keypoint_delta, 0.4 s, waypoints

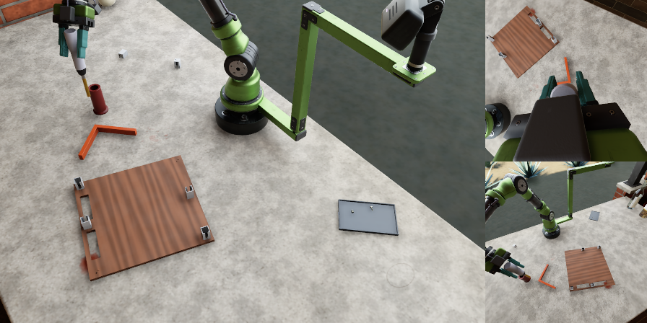R -462 705 1045, -9 77 -63, -98 2 17, 39. Camera 970, 0 74 68, 100 0 0

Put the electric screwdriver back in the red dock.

R499502546457512519534509507
